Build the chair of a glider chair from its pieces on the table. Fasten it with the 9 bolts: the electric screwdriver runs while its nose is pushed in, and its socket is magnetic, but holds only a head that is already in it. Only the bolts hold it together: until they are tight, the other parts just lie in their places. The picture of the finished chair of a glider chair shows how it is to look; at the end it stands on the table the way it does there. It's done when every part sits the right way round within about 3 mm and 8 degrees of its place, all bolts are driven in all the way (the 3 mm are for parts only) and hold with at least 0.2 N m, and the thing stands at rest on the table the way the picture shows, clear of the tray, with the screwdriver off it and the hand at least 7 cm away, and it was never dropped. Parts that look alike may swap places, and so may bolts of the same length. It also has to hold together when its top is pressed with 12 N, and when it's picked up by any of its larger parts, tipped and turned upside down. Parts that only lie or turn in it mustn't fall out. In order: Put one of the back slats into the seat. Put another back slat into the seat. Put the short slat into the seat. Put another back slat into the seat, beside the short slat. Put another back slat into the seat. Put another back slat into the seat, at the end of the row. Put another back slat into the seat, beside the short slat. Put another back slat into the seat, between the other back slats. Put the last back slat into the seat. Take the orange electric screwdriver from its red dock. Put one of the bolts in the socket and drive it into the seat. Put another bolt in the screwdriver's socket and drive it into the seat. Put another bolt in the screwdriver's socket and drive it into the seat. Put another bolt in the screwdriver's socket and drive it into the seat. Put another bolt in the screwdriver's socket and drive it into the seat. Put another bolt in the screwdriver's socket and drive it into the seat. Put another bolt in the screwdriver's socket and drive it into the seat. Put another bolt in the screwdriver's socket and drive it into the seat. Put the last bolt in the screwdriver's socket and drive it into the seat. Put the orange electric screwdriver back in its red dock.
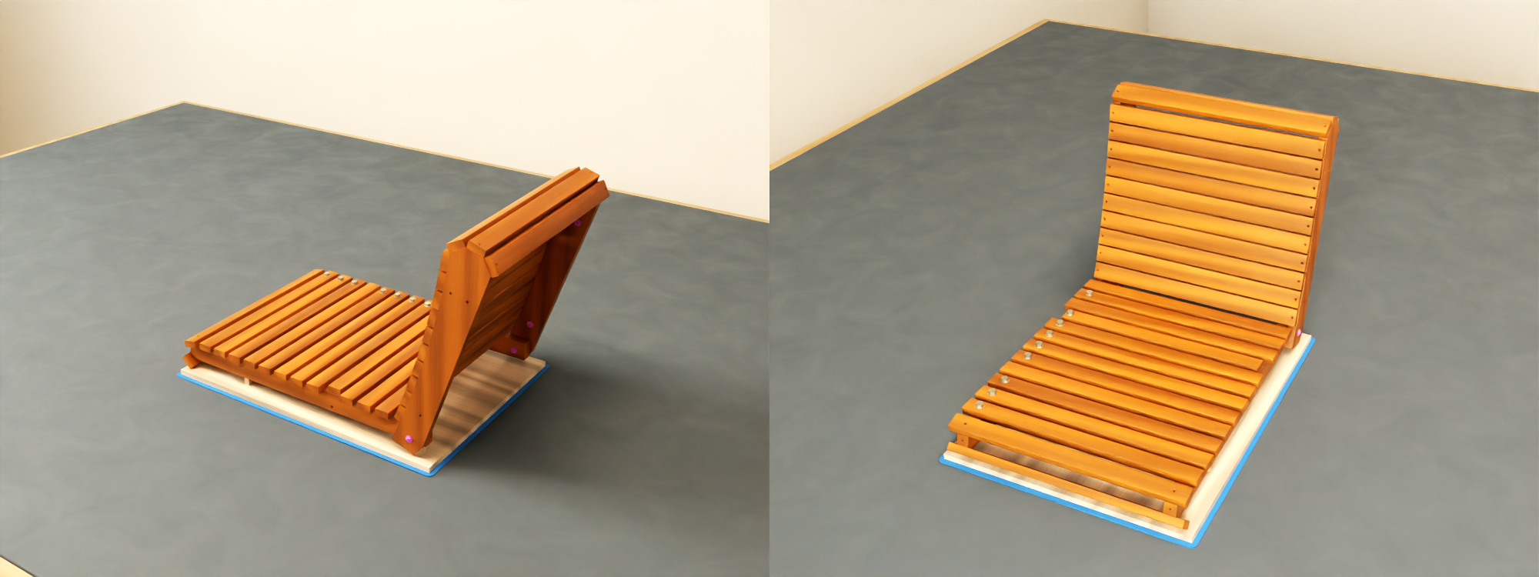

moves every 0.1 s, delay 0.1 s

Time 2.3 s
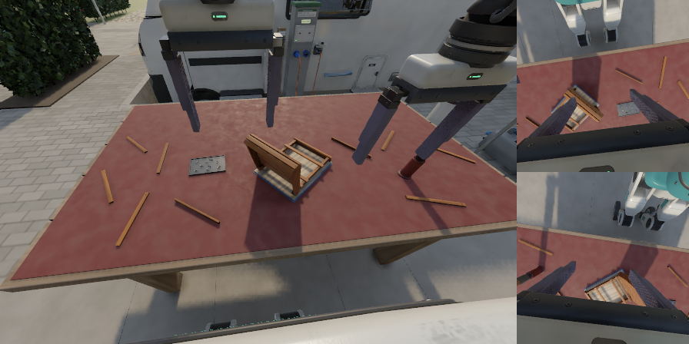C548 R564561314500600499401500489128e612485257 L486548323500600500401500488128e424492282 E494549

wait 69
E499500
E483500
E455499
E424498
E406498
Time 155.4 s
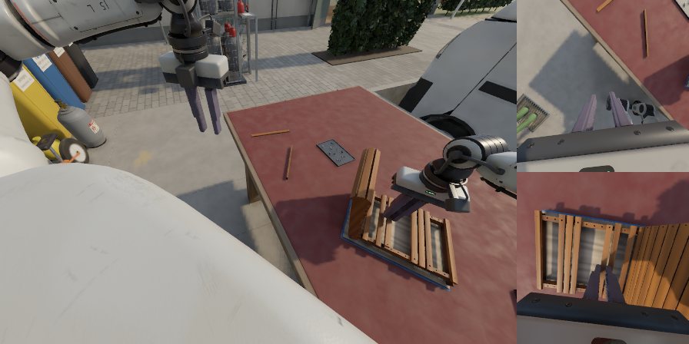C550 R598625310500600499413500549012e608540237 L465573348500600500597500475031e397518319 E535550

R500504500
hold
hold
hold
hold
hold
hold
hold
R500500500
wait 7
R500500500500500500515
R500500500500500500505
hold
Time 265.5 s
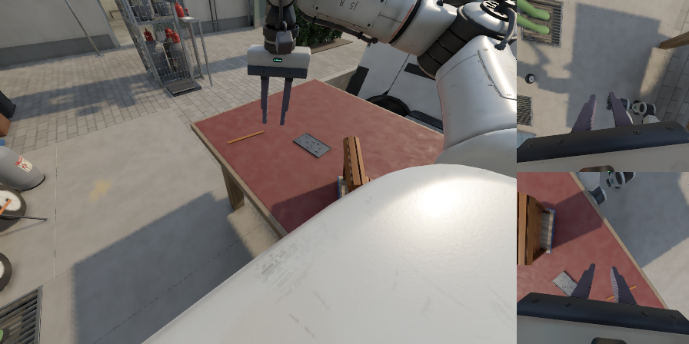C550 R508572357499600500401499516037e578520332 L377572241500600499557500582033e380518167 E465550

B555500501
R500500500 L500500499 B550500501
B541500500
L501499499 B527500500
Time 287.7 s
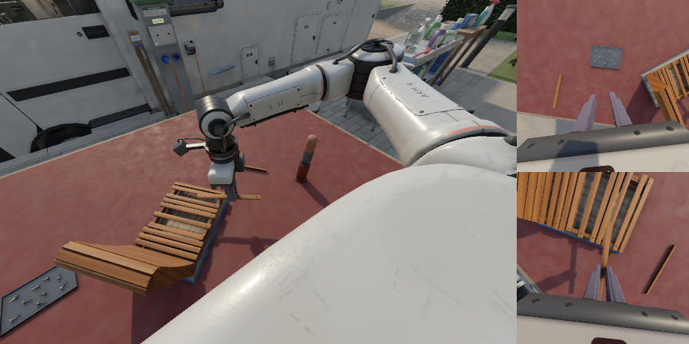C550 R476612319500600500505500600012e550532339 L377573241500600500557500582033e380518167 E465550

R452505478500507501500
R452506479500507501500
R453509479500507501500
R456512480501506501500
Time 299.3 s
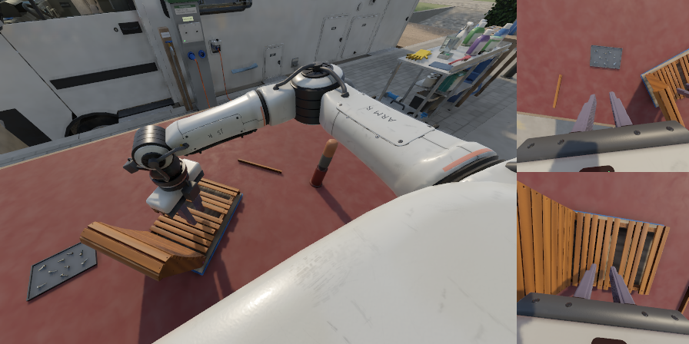C550 R457619310500600501539499592032e528537325 L380573260500600500570500571033e371518187 E474550

E643500
E649500
E644500
E627500
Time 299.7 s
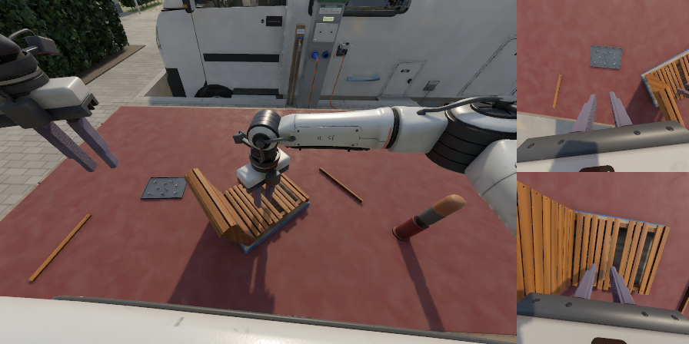C550 R509619319501600500584499554032e576537291 L418573322500600500598500519033e368518267 E509550

E601500
E566500
hold
hold
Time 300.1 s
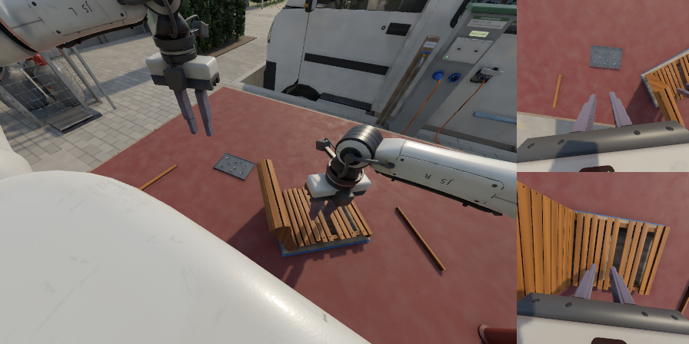C550 R545619306501600500599499513032e595537253 L464573347500600500597500476033e396518318 E534550

hold
hold
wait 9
R500498500 L497502500
R500496500 L493505501500501500505
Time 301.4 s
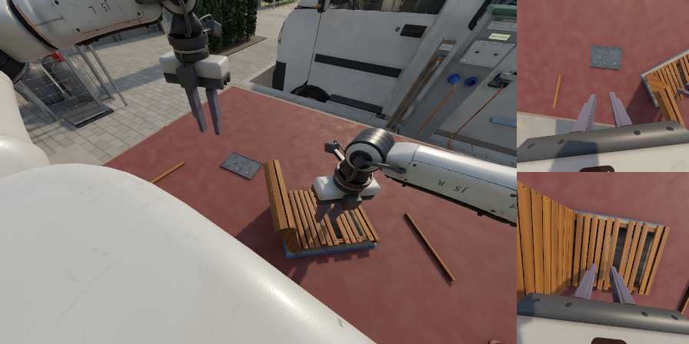C550 R546619306501600500599499512032e595537251 L465573348500600500597500474033e397518320 E535550

R500493500 L487509502500503500500
R501489500 L482513502500504500504
R502486499500501501500 L477516503500504500500
R505483496500503501500 L473518503500504500500
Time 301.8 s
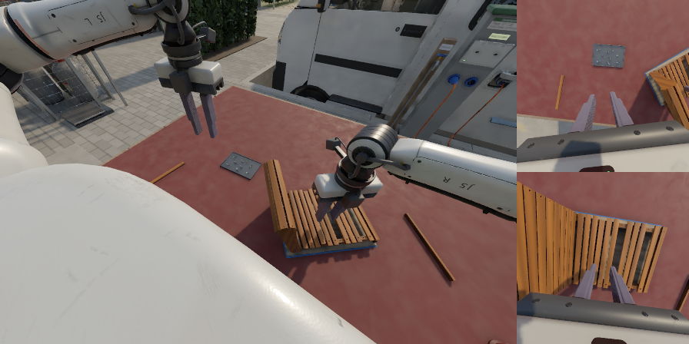C550 R546615306501600500599499512032e596535251 L459577349500600500595500470038e391525316 E535550

R512481489500506500500 L471520503500505500500
R519478483500508500500 L471521503500505500503
R527477477500511500500 L472520503500505501500
R532477473499514500500 L472520504500505501506
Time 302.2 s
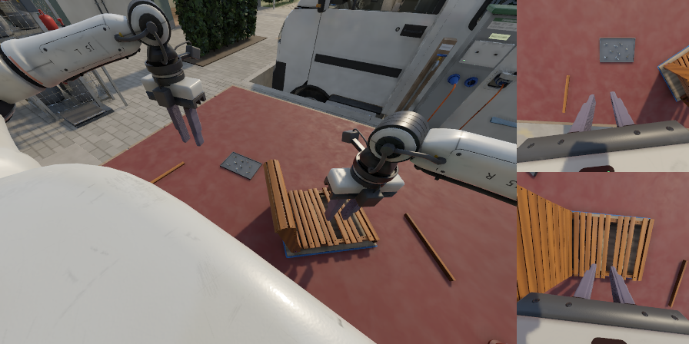C550 R553606300500600501600500502032e604530242 L447586350501600500593499463037e384535309 E535550

R534479471499514500500 L472520504500505500500
R533480470499514500500e522486463 L472520503500505500500
R534482470499514500500 L473520502500506501500
R534483470499514500500 L473521502501506501500
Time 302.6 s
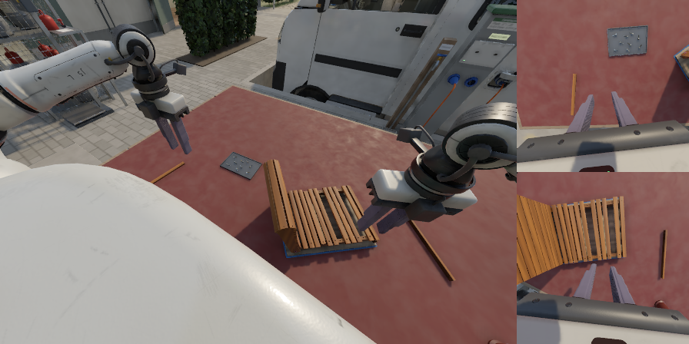C550 R567597287500600501598500480032e614525226 L435595351500600499590499456043e379542301 E535550

R534484469499514500500 L473521502501505500500
R532484468499515500500 L472520502500505500504
R534484467499515499500 L472519503500505500500
R535485468499514500500 L473520504500505501500
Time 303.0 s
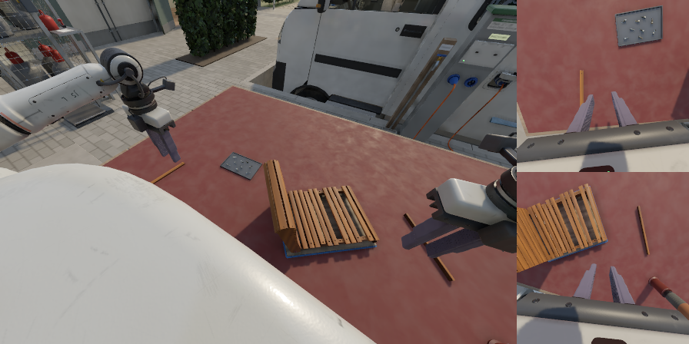C550 R580591276500600501592500462032e619523211 L424603352500600500586500449043e376547295 E535550

R535484469499514500500 L474521504500505501497
R534484470499514500500 L474522503500505500500e496509487
R534484470499514500500e499498461 L474522503501505500500
R535485471499514499500 L474523503501505500500
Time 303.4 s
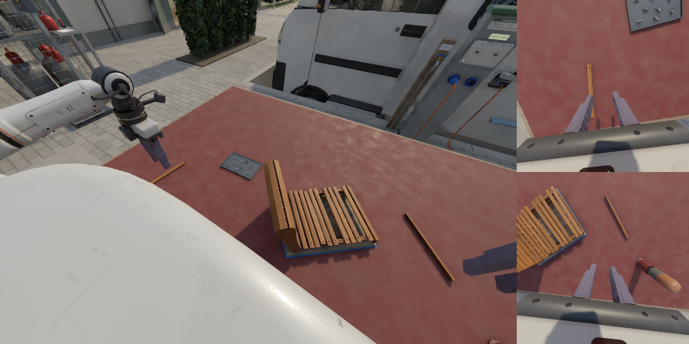C550 R595584262500600501582501443032e621524192 L412612354500600499582499443047e374549289 E535550

R535485471499514499500 L476525502500505500500
R534484470499514500500 L479525502500504501500e499505494
R531485472500513500500 L484521502500503501500
R526487476500511500500 L489515501501503500500
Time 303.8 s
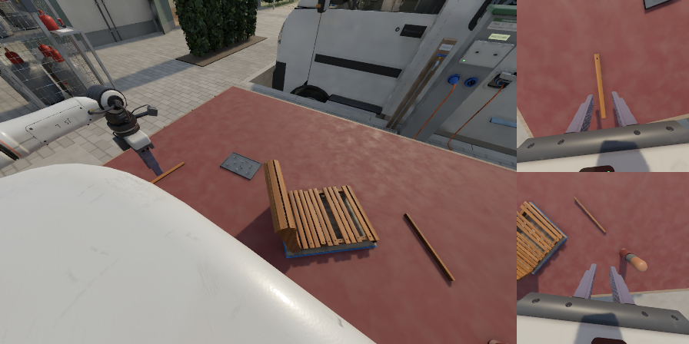C550 R610577249500600500568500427032e620524176 L402623355500600499578500437044e373551285 E535550

R519491483499508499500 L494509501
R512495489499505499500 L497505500
R506498495
L500501500
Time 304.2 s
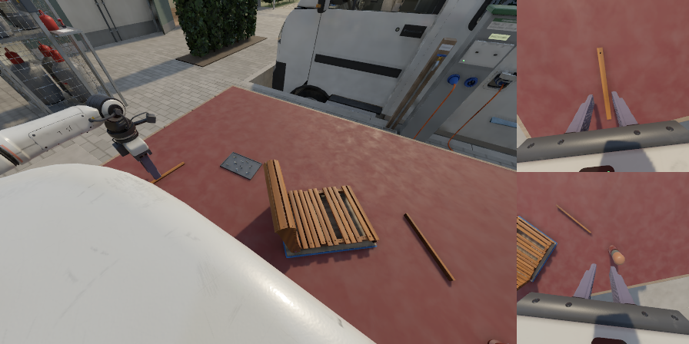C550 R619573241500600500558500418032e618526169 L399628355500600500576500435044e373552284 E535550

hold
hold
hold
hold
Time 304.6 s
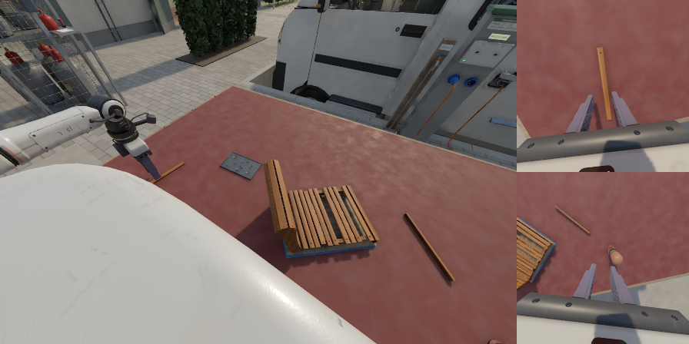C550 R619573241500600500558500418032e618526169 L399628355500600500576500435044e373552284 E535550

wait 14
L501501500499500500497
L502502500
L504504500500501500487
L505508500
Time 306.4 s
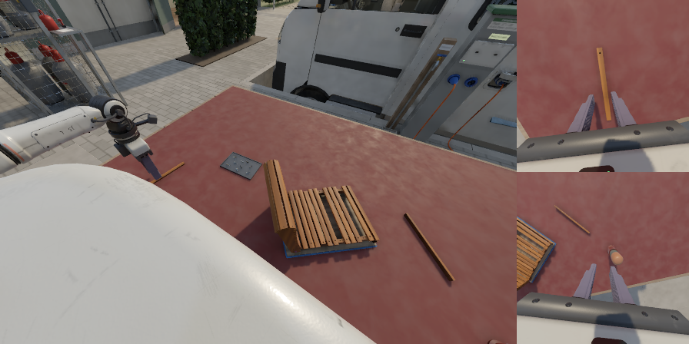C550 R619573241500600500558500418032e618526169 L399628355500600499576500435032e373551285 E535550

L505510500500501500496
L504510499
L503508500
L501505500e500494502
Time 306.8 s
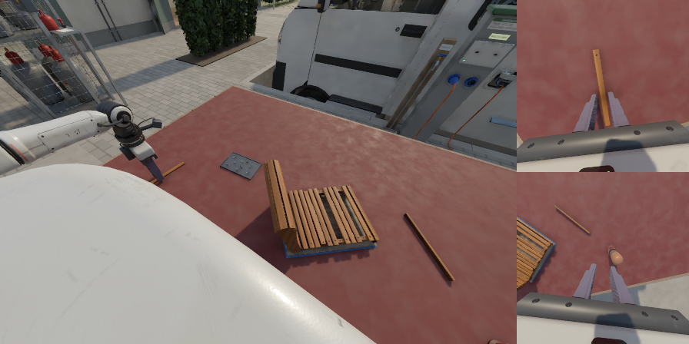C550 R619573241500600500558500418032e618526169 L401632355500600499575500434027e374551287 E535550

hold
hold
hold
hold
hold
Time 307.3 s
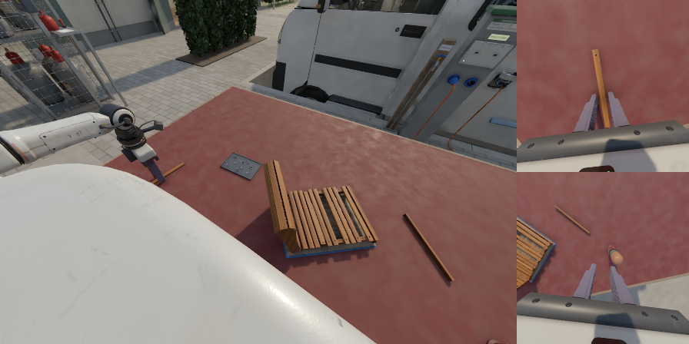C550 R619574241500600500558500418032e618526169 L401634355500600499575500434027e374550287 E535550

hold
L500500500500500500483
hold
hold
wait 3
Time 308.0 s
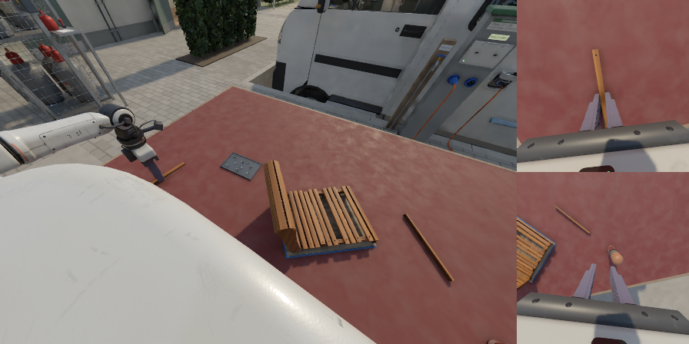C550 R619574241500600500558500418032e618526169 L401634355500600499575500434013e374550287 E535550

hold
L500500500500500500497
L500500500500500500505
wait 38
L500499500
L501497500
L503493504500502500500e500494504
L505488509500504500500
L512485517500508500500e505485520
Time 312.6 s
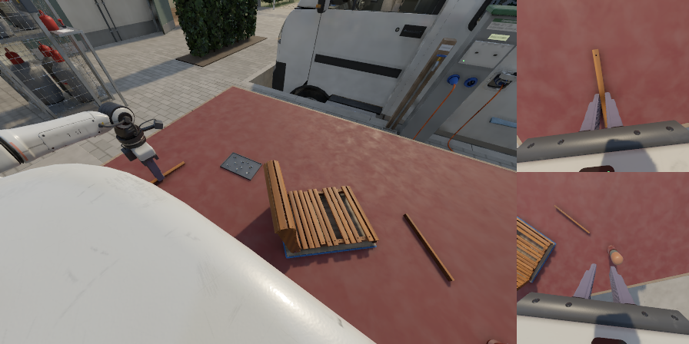C550 R619573241500600500558500418032e618526169 L402631356500600500574500432013e374548289 E535550

L521482523500512500500
L531482524500516500500
L538481522500517500500
L543483517500518500500
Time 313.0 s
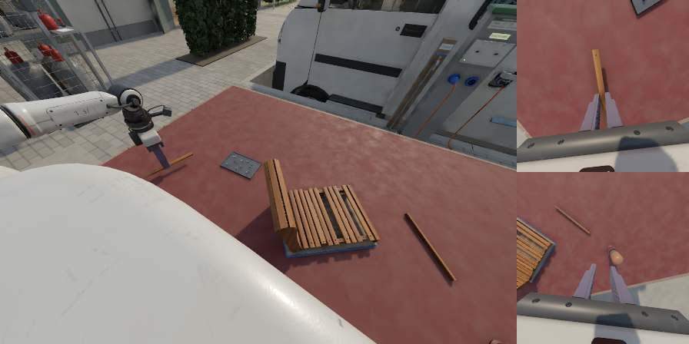C550 R619572241500600500558500418032e618526169 L410624364500600500562500421013e378541298 E535550

L546485513500518500500
L548488509500518500500
L549490506500518499500e523484526
L550492503500519499500
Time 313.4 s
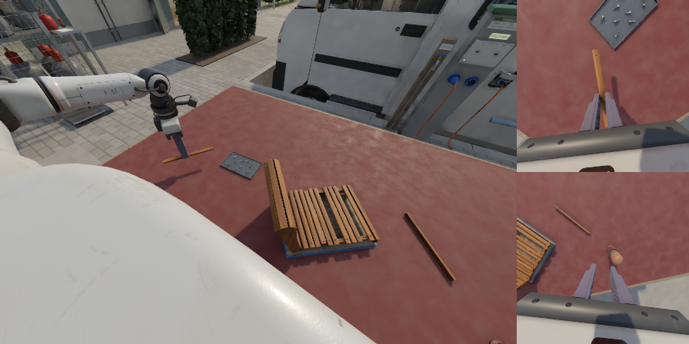C550 R619572241500600500558500418032e618526169 L430617370499600499538500408013e386535312 E535550

L550493501501519499500
L550493497500518499500
L551491495500518499500
L550492493500518500500e530488520
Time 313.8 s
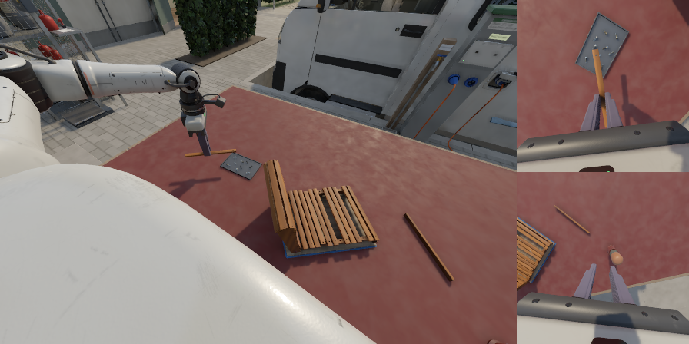C550 R619573241500600500558500418032e618526169 L455614370500600500508500400013e401529324 E535550

L550494491500518500500
L549495491500518499500
L549495490500518499500
L549495489500518499500e536491513
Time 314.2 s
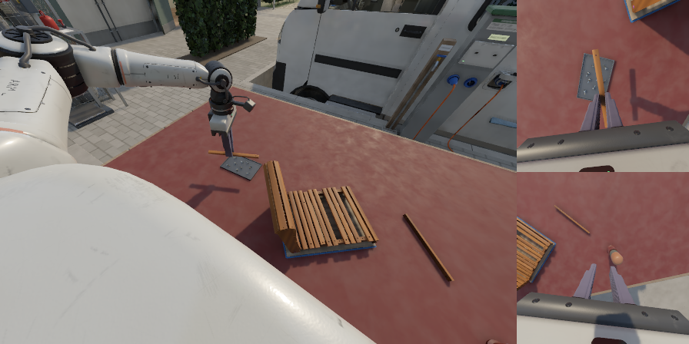C550 R619574241500600500558500418032e618526169 L476612367500600500480500402013e415526332 E535550

L549495488500518500500
L549495487500518500500
L549497486500519499500
L548500484500519499500
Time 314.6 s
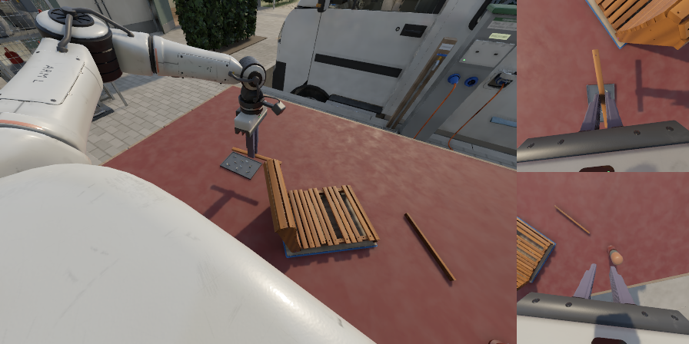C550 R619572241500600500558500418032e618526169 L495609362499600500457499410013e428522336 E535550

L548500483500518499500
L547500481500518500500
L546500480500518500500e541498500
L544501478501518499500
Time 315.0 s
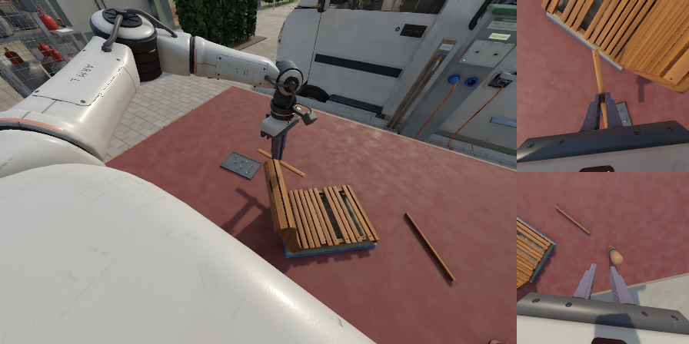C550 R619573241500600500558500418032e618525169 L519609353499600499431499428013e451523338 E535550

L543502477501518499500
L542505474500518499500
L541505471500518499500
L538508468500518500500
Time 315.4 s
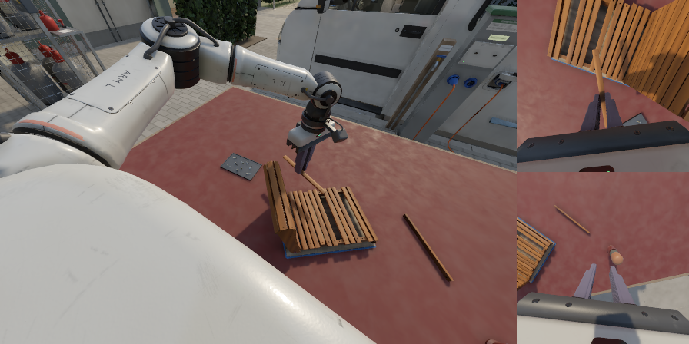C550 R619574241500600500558500418032e618526169 L537612343499600500414499449013e467526335 E535550

L535508465500519500500
L529511462500518499500
L522514461500517499500e523505489
L513515466500514499500
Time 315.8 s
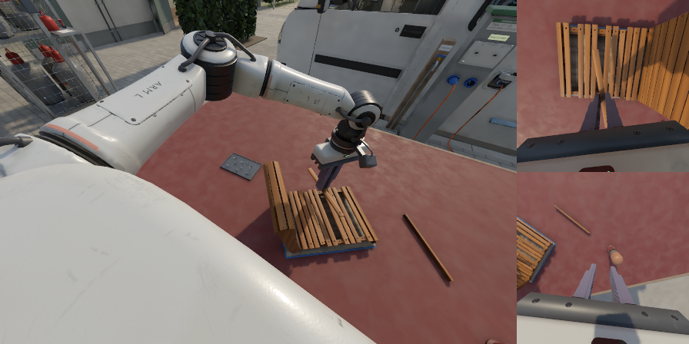C550 R619574241500600500558500418032e618527169 L551616327500600500403500474013e480529330 E535550

L506514474500510500500
L502510483499506500500
L500508492499503500500
hold
